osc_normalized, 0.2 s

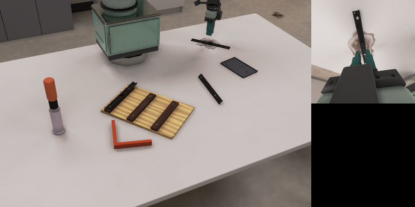R 49 429 69, 0 0 -100, 67 -74 0, 18. Camera 1382 -508 884, -70 34 -63, 42 91 2

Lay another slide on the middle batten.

[0.018, 0.021, -0.092, 0.000, 0.000, 0.000, 0.71]
